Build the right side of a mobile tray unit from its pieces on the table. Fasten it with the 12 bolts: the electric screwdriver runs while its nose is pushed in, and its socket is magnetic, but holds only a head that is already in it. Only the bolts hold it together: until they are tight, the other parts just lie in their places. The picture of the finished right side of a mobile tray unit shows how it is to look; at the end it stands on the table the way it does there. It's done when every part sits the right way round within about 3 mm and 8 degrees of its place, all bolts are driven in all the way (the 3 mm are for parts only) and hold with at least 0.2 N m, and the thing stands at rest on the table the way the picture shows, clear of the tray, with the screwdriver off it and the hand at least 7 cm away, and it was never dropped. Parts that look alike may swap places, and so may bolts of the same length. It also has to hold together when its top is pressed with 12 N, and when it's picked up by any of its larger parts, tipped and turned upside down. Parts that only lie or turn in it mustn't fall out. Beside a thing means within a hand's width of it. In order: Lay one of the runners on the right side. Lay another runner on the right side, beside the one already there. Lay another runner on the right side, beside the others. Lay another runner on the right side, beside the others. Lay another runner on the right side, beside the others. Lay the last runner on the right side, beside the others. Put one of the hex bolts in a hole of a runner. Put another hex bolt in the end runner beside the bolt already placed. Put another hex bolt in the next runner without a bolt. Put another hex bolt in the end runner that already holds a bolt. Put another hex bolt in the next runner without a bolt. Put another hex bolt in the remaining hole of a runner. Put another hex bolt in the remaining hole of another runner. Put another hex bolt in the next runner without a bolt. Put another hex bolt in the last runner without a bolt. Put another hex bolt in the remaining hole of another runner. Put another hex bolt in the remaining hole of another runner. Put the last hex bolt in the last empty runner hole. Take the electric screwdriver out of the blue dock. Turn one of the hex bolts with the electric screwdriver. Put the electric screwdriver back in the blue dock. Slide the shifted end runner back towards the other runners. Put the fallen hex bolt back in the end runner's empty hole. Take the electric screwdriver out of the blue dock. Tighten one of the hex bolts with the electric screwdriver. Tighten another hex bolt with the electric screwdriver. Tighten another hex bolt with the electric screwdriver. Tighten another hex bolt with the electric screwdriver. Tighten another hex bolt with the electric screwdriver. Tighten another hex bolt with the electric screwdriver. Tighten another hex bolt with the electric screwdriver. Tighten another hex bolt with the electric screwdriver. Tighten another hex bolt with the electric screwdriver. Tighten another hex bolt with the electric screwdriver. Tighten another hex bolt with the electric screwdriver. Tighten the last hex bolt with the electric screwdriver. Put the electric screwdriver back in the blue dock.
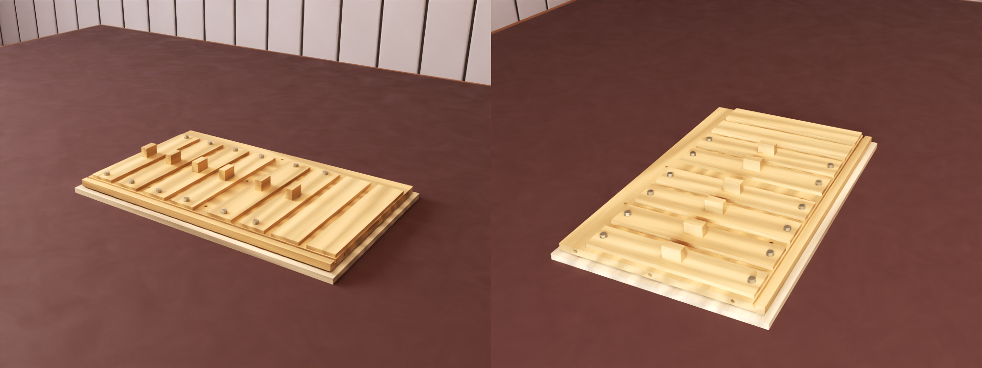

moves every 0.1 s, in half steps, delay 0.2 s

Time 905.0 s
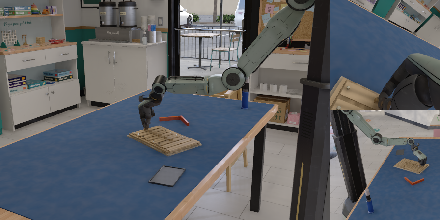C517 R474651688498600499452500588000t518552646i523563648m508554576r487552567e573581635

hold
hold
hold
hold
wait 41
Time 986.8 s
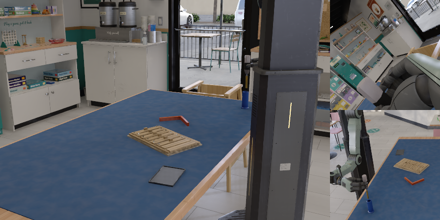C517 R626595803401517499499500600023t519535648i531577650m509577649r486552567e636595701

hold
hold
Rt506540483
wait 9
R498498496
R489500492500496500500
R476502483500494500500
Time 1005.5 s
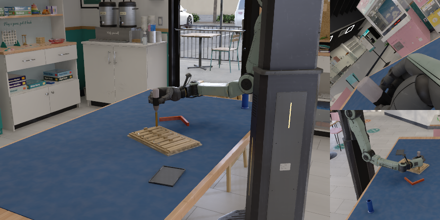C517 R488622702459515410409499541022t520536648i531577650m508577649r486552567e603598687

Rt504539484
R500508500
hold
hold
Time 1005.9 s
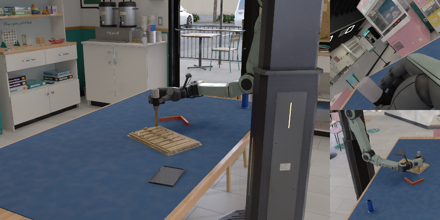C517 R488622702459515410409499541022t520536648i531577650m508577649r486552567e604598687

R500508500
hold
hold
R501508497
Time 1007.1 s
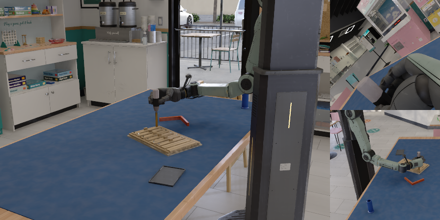C517 R488623702459515410409499541022t520536648i531577650m508577649r486552567e603598687

R502510499
hold
hold
hold
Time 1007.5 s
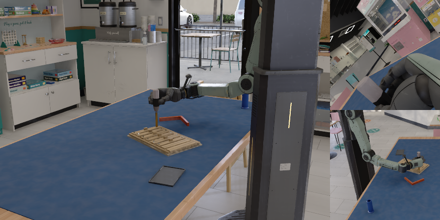C517 R488623702459515410409499541022t520536648i531577650m508577649r486552567e603598687

hold
R499510498t502539484
hold
hold
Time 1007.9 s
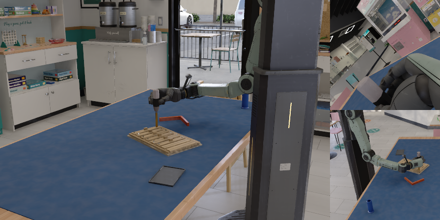C517 R488623702459515410409499541022t520536648i531577650m508577649r486552567e603598687

hold
hold
hold
hold
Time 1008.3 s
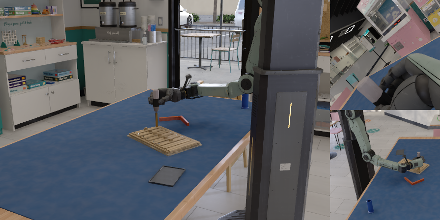C517 R488623702459515410409499541022t520536648i531577650m508577649r486552567e603598687

R500510500
hold
hold
hold
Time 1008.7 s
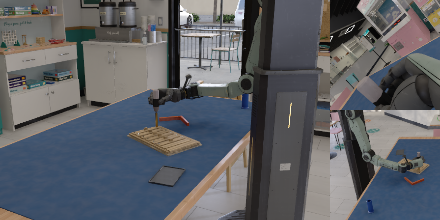C517 R488623702459515410409499541022t520536648i531577650m508577649r486552567e603598687

Rt502537484m499479490
Rm499480491
hold
hold
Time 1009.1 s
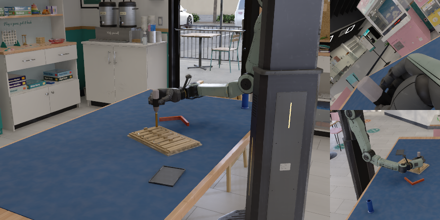C517 R488623702460515410409499541023t520536648i531578651m508578650r486552567e603598687

Rm500481491
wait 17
Rt501538484
R505506496504500503500
R511500486511500508500
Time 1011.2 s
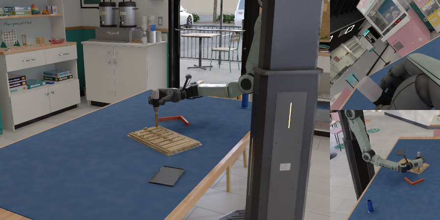C517 R488623702459515410409499541023t520536648i531578650m509578650r486552567e603598687

R517498476518500514500
R524502471521500516500
R526504470523500520500
R527506469524500522500
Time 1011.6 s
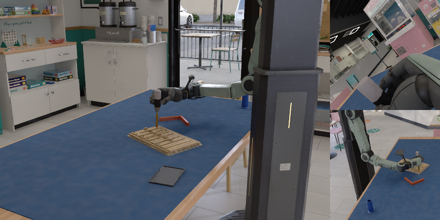C517 R491623698458521412409488540023t520536648i531578650m509578650r486552567e606599684

R524508471522500518500
R516506479516500515500
R510500489509500509500
R503490496
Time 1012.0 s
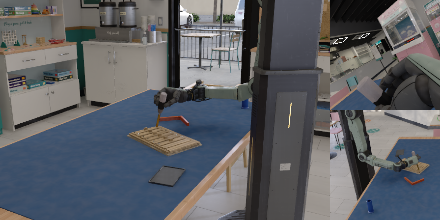C517 R496624692454529416412469537023t519536648i531578650m509578650r486552567e613600678

R497482504500498500500
R496480506496496497500i497479492
R495478507492494493500i497481493m498479491
R492476511487492486500t507538485
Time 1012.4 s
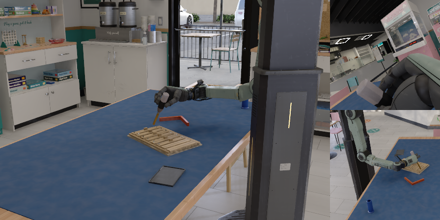C517 R497622691455530416413467536022t515536648i531576650m509579650r486552567e615600677

R491478513482488480500t508538484
R490486511479486479500
R491494509479488479500
R494498505482488480500t508539484
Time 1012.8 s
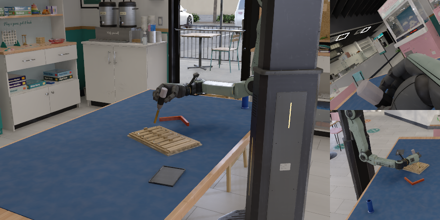C517 R495617693464525410407482532022t515536648i531576650m508579650r486552567e610600681

R495498503486490485500
R496498500490494489500t509539484
R499498498495496494500
hold
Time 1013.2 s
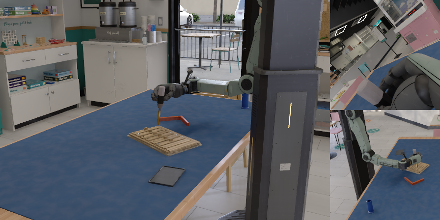C517 R494616694474516405403498526023t516536648i531576650m508579650r486552567e604598686

hold
hold
hold
hold
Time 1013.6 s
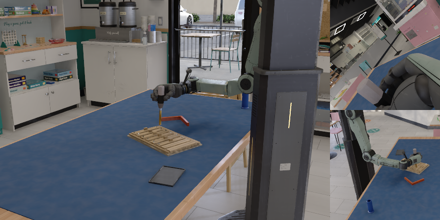C517 R494616694476515404403501524023t517535648i531576650m508578650r486552567e603598687

hold
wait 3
Rt508539484
hold
hold
